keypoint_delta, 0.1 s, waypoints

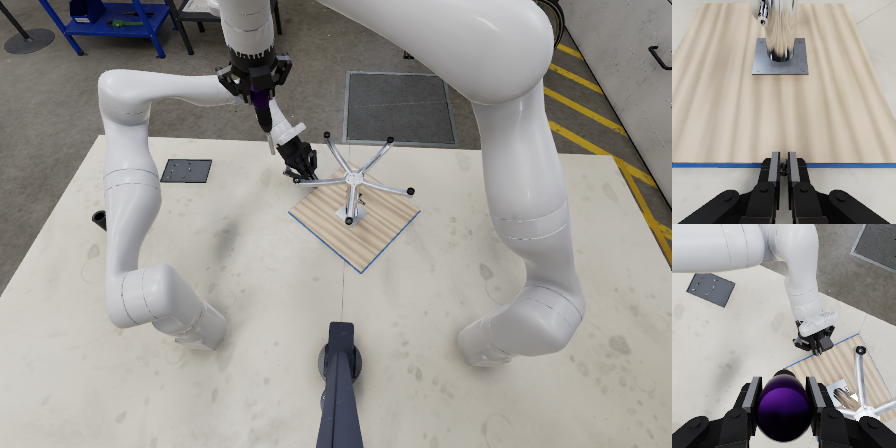R -155 407 546, -14 94 32, 93 1 38, 36. L -76 775 619, 52 71 -48, -68 0 -73, 6. Camera 1570, 0 86 51, 100 0 0

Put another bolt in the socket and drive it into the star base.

R500498499510501505492501497 L499497500504502506498502499
